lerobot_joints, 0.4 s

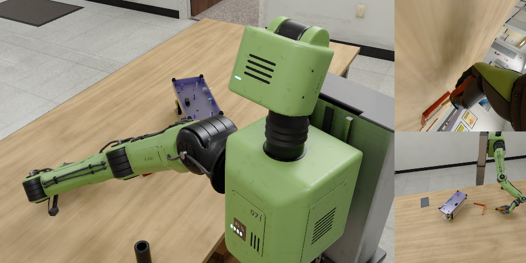R joints 5 56 48 -102 17, 131 -700 61, -97 10 -23, -1 -93 -36, 20, tips 16 29 124, 24 63 125, 7 65 125, -10 43 56. Torso joints 662. Base. Camera 481 327 937, -50 -64 -58, -77 63 -4
{"j1.pos": 5.5, "j2.pos": 56.0, "j3.pos": 47.6, "j4.pos": -102.2, "j5.pos": 16.6, "grip.pos": 21, "thumb_x.pos": 15.8, "thumb_y.pos": 28.5, "thumb_z.pos": 124.3, "index_x.pos": 23.9, "index_y.pos": 62.7, "index_z.pos": 125.4, "middle_x.pos": 6.8, "middle_y.pos": 65.1, "middle_z.pos": 124.6, "ring_x.pos": -9.9, "ring_y.pos": 42.7, "ring_z.pos": 55.6, "t1.pos": 661.5, "forward.pos": 0.0, "left.pos": 0.0, "turn_left.pos": 0.0}

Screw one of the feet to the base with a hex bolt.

{"j1.pos": 6.4, "j2.pos": 55.3, "j3.pos": 45.5, "j4.pos": -101.8, "j5.pos": 15.2, "grip.pos": 6, "thumb_x.pos": 16.0, "thumb_y.pos": 57.6, "thumb_z.pos": 113.2, "index_x.pos": 21.9, "index_y.pos": 49.4, "index_z.pos": 120.2, "middle_x.pos": 5.0, "middle_y.pos": 49.2, "middle_z.pos": 116.7, "ring_x.pos": -9.9, "ring_y.pos": 42.3, "ring_z.pos": 55.7, "t1.pos": 661.6, "forward.pos": 0.0, "left.pos": 0.0, "turn_left.pos": 0.0}
